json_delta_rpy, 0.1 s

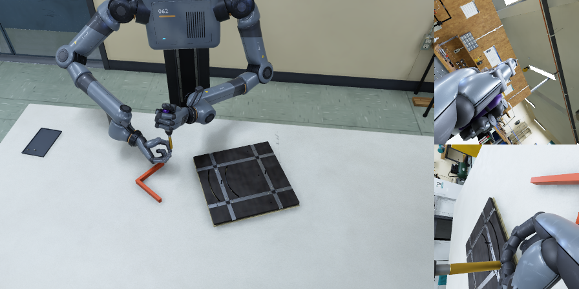R 491 -62 92, -2 100 5, 82 5 -57, 0, tips 17 40 107, 24 51 109, 6 44 68, -13 41 60. L 481 -117 279, -6 -96 28, -97 -1 -23, 0, tips 69 -94 79, 25 -46 84, 6 -35 71, -13 -37 71. Base. Camera 1411 43 1087, -69 5 -73, 7 100 0

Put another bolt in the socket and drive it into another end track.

{"right": {"position": {"x": 0.2, "y": 0.9, "z": 0.3}, "rotation": {"roll": 0.2, "pitch": 0.0, "yaw": -3.6}}}
